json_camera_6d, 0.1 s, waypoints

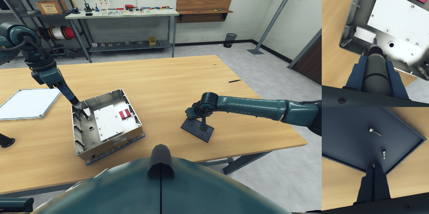R 172 63 634, -6 39 92, -98 15 -13, 2. L -375 -52 470, 1 66 75, 64 57 -51, 29. Base. Head 0 48. Camera 531, 0 -67 -74
{"right": {"position": [0.172, 0.063, 0.634], "rotation": [0.191, 0.907, -0.375, -0.980, 0.152, -0.130], "gripper": 0.002}, "left": {"position": [-0.375, -0.052, 0.470], "rotation": [0.765, -0.489, 0.420, 0.644, 0.569, -0.511], "gripper": 0.029}, "base": [0.000, 0.000, 0.000], "head": [0.000, 0.839]}

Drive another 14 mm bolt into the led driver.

{"right": {"position": [0.172, 0.063, 0.635], "rotation": [0.190, 0.906, -0.378, -0.980, 0.151, -0.131], "gripper": 0.000}, "left": {"position": [-0.374, -0.053, 0.469], "rotation": [0.767, -0.489, 0.416, 0.642, 0.572, -0.510], "gripper": 0.016}, "base": [0.000, -0.001, 0.000], "head": [0.006, 0.838]}
